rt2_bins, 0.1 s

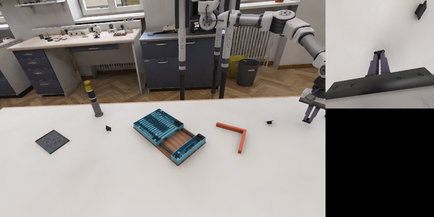R 749 366 49, 1 0 -100, -71 -70 0, 7. Base. Camera 1367 -194 573, -81 -9 -58, -5 100 -8

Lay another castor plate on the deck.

0 125 112 134 127 129 117 255 128 128 128
